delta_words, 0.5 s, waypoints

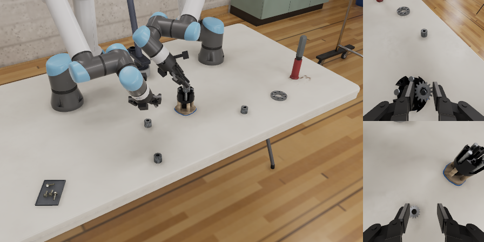R -125 864 1230, 16 80 57, 99 -15 -6, 47. L 24 817 1336, 63 77 2, 4 0 -100, 32. Camera 985, 1 61 79, 100 -1 0

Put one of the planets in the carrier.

R left 12 down 37 tipaway 6 cw 9 tipleft 8 L near 1 tipaway 0 close 11
